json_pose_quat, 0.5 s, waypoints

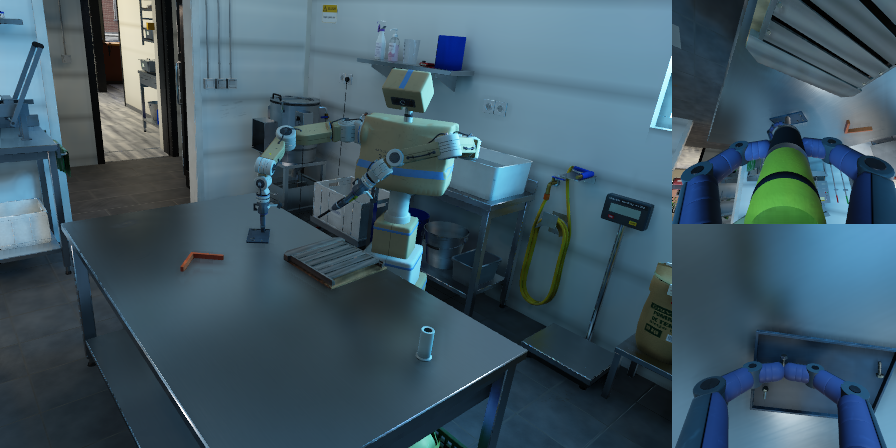R 385 -525 8, 0 1 -100, 85 53 0, 0, tips 0 -7 130, 0 6 130. L 392 -157 214, 3 -67 -74, 100 7 -2, 23, tips 0 22 130, 0 -18 129. Base. Camera 2215 505 894, -87 -32 -37, -37 93 7
{"right": {"position": [0.385, -0.525, 0.008], "rotation": [0.004, -0.486, -0.874, -0.004], "gripper": 0.000, "thumb": [0.000, -0.007, 0.130], "index": [0.000, 0.006, 0.130]}, "left": {"position": [0.392, -0.157, 0.214], "rotation": [0.259, 0.635, 0.682, -0.253], "gripper": 0.023, "thumb": [0.000, 0.022, 0.130], "index": [0.000, -0.018, 0.129]}, "base": [0.000, 0.000, 0.000]}

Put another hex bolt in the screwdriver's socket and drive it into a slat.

{"right": {"position": [0.386, -0.525, 0.022], "thumb": [0.000, -0.005, 0.128], "index": [0.000, 0.002, 0.128]}, "left": {"position": [0.392, -0.156, 0.215], "gripper": 0.008, "thumb": [0.000, 0.003, 0.119], "index": [0.000, 0.010, 0.109]}}
